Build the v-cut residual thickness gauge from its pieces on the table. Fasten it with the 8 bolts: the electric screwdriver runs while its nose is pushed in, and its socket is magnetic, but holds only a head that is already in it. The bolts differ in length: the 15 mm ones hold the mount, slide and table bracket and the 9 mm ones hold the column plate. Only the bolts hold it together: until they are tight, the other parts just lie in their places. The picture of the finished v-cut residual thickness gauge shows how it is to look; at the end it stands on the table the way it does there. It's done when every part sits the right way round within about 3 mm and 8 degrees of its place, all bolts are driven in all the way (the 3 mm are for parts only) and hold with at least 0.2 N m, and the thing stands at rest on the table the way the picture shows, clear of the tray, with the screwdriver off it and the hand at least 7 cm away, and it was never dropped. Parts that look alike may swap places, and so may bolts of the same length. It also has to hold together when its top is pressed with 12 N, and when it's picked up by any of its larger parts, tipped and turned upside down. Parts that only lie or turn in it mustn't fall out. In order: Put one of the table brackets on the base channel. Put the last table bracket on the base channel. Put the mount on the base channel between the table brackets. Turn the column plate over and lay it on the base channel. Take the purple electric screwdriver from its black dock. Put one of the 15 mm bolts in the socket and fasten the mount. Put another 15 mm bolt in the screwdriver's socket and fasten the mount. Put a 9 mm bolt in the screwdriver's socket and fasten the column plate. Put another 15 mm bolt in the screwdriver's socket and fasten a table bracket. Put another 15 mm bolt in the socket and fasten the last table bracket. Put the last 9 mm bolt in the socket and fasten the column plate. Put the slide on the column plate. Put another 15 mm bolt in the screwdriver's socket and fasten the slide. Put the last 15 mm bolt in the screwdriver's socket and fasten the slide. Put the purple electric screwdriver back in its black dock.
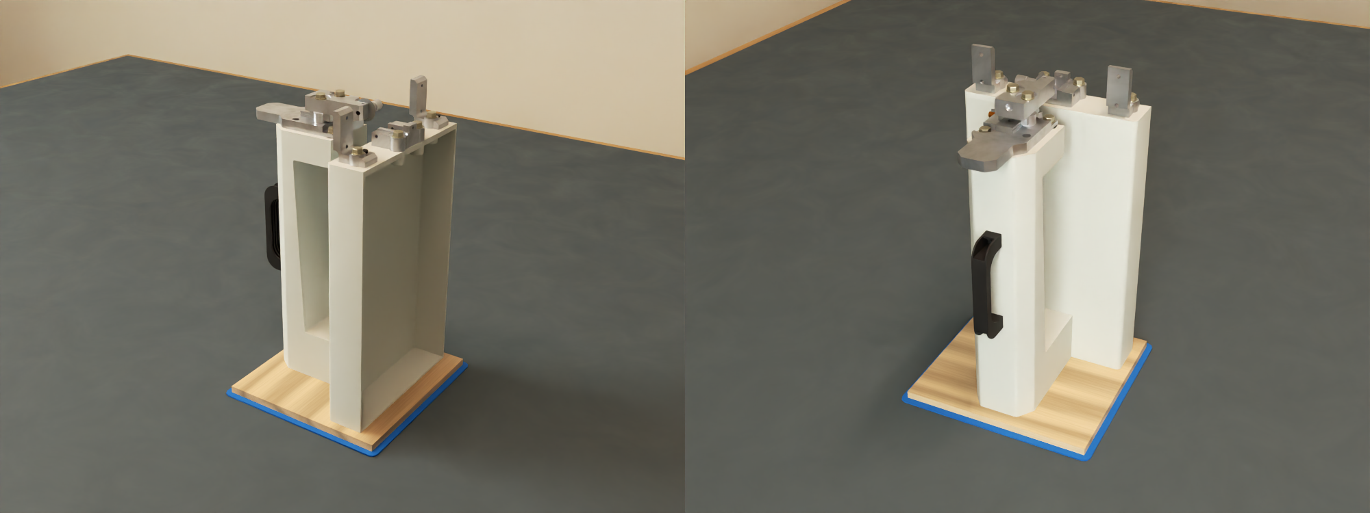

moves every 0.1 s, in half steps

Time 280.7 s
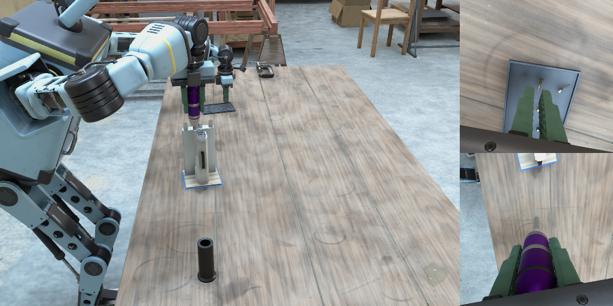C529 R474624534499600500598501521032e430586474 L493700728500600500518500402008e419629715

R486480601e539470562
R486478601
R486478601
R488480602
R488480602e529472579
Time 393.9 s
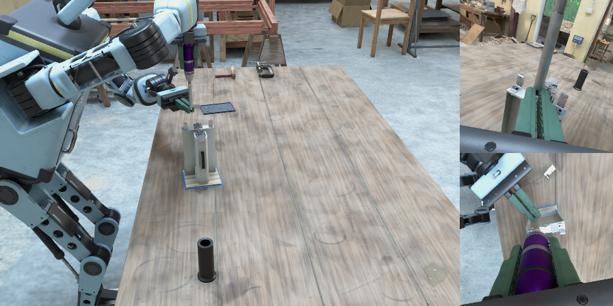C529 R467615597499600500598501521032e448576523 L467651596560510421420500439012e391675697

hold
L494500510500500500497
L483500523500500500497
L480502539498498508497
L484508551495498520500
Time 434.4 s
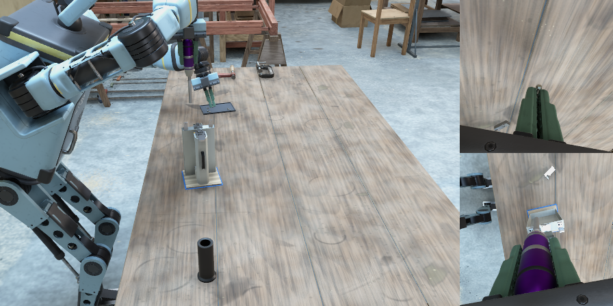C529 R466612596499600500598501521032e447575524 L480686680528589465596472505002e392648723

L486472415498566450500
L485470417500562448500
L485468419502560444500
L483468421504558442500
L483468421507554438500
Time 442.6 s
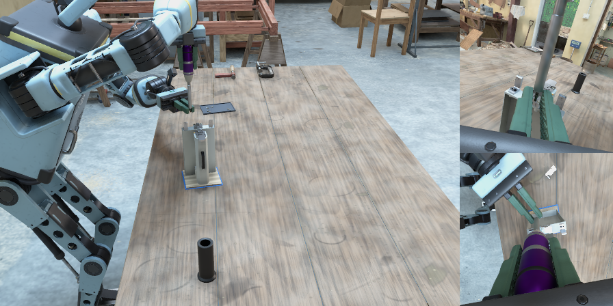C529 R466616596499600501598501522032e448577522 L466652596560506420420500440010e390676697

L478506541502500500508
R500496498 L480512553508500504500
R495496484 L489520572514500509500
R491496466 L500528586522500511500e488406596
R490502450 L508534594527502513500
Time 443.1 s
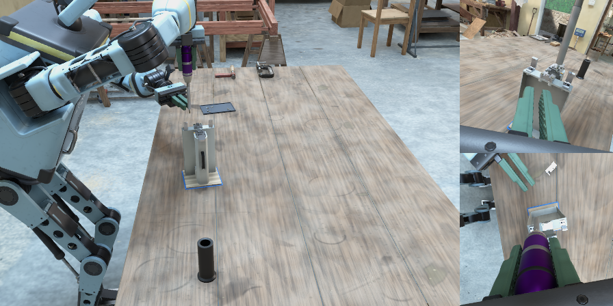C529 R465616592500600500598500521032e447577519 L462656612559517421420502440008e384662715

R488512445 L512538597529502515500
R492526460 L512542599531502517500
R495530478 L512540603531502517500
R498522492 L512538605533502517500
L512538603535504519500
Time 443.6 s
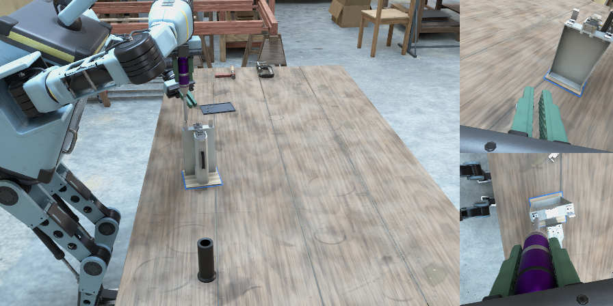C529 R463622584499600500598500521032e447580509 L465666639553548430418507443008e382634732

L510536602535504519500
L510534602535504521500
L508534604537506522500
L508534606537506522500
L507536608537506522500
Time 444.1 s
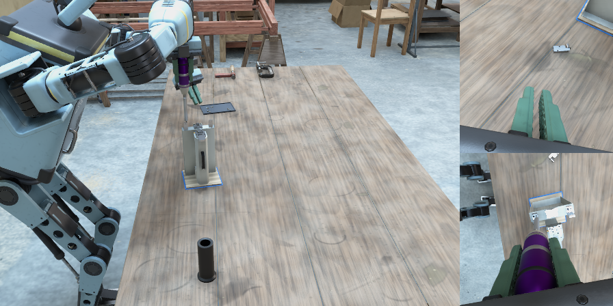C529 R463622584500600500598500521032e447580509 L468676667538577449414509449008e380626734

L505536608535506521500
L503536608535506521500
L505534608535506521500
L508534606533506521500
L508536606531504521500
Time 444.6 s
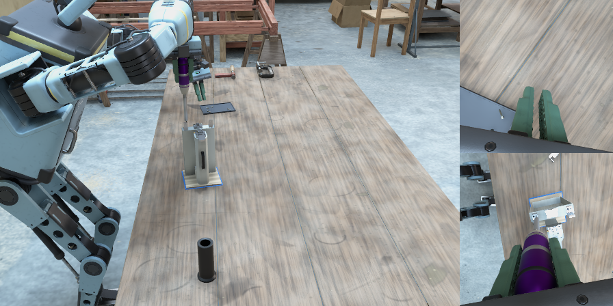C529 R463622584500600500598500521032e447580509 L469685696519595474410506457008e385627733

L506536604529504519500
L506536602529506517500
L506538592525504515500e530508489
L507540576519504513500
L506540550514502509500
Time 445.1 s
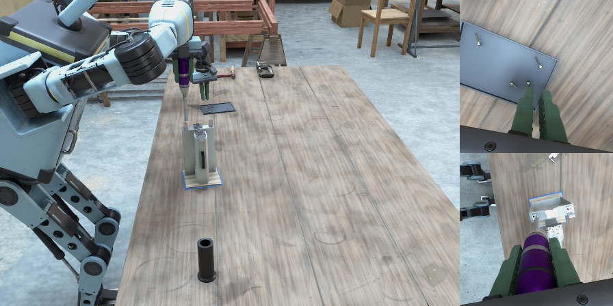C529 R463622584499600500598500521032e447580509 L471694722503600495408501462008e393630730

L503538524510502504500
L500526508
hold
L500502500
hold
hold
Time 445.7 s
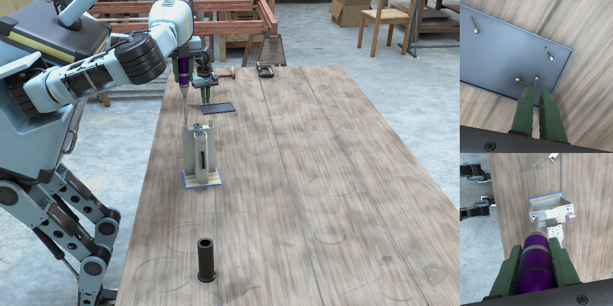C529 R463622584500600500598500521032e447580509 L471700725501600500407501463008e394632729

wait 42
R498502502
R498506502
R498508502
hold
R500502500
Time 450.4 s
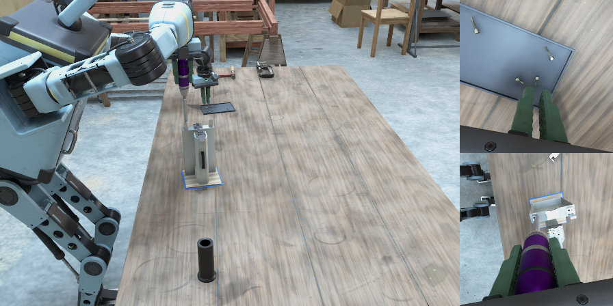C529 R463623584500600500598500521032e447581509 L471700725501600500407501463008e394632729

R500502500
R500502500
R500502500
R500502500
R500504500
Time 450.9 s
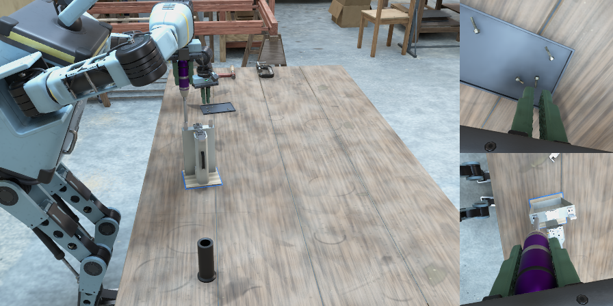C529 R463624584500600500598500521032e448582509 L471700725501600500407501463008e394632729

R500504500
R500506498
R500504498
R500504500
R500504500
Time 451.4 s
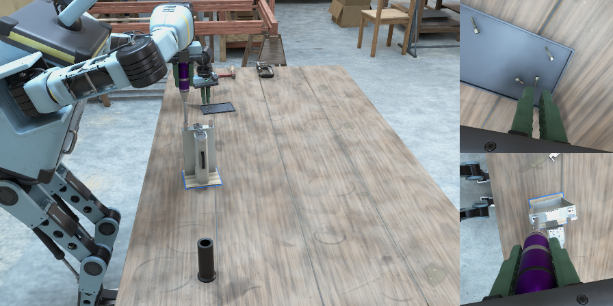C529 R463626584500600500598500521032e448582509 L471700725501600500407501463008e394632729

hold
R500498500
hold
hold
hold
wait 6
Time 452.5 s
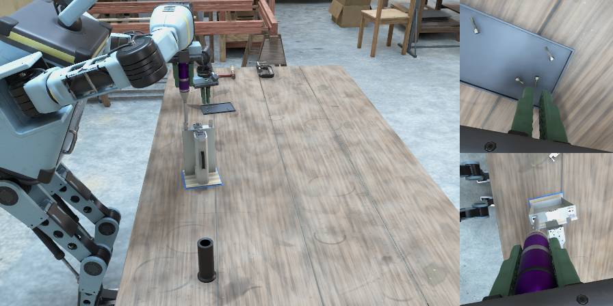C529 R463626584500600500598500521032e448582509 L471700725501600500407501463008e394632729

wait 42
R500500500
hold
R498502500
hold
hold
R500506500
R500510500
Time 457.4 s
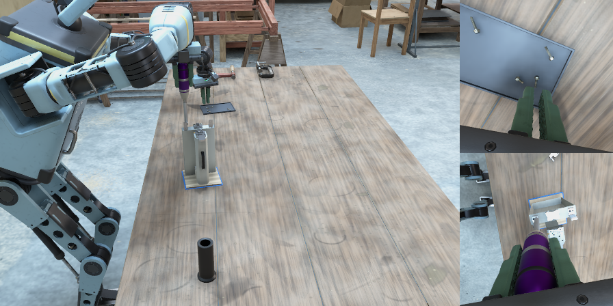C529 R463626584500600500598500521032e448582509 L471700725501600500407501463008e394632729

R500514500
R500514500
hold
hold
hold
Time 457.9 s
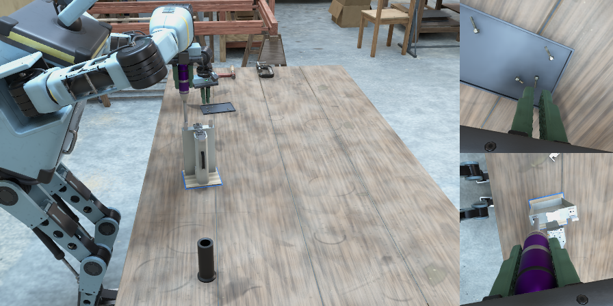C529 R463627584500600500598500521032e448583509 L471700725501600500407501463008e394632729

R500510500
hold
hold
R500510498
hold
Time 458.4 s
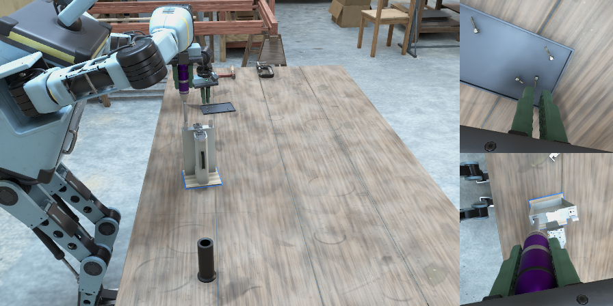C529 R463627584500600500598500521032e448583509 L471700725501600500407501463008e394632729

R502510498
hold
hold
hold
hold
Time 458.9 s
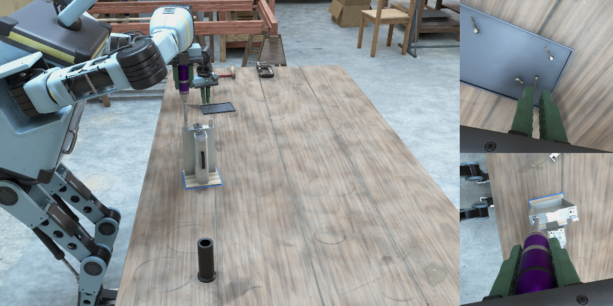C529 R463627584500600501598500521032e448583509 L471700725501600500407501463008e394632729

hold
R500510500
hold
hold
hold
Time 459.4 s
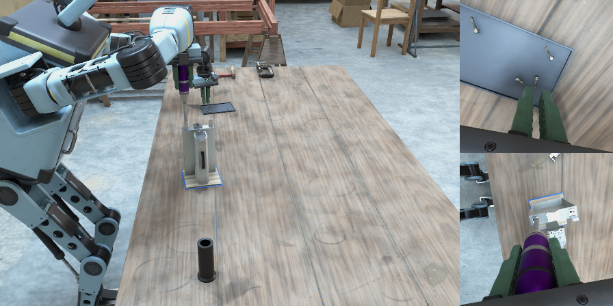C529 R463627584500600500598500521032e448583509 L471700725501600500407501463008e394632729

hold
hold
hold
R500510500
hold
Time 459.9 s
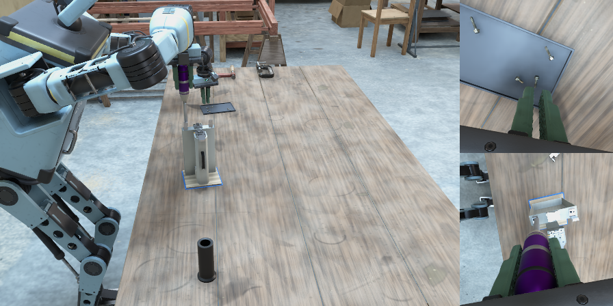C529 R463627584500600500598500521032e448583509 L471700725501600500407501463008e394632729

hold
hold
R500510498
hold
hold
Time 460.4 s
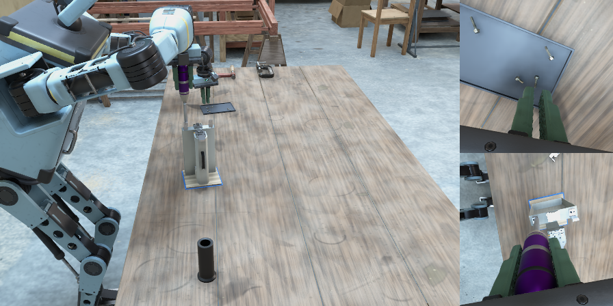C529 R463628584500600501598500521032e448584509 L471700725501600500407501463008e394632729

R500510500
hold
hold
R500510500
hold
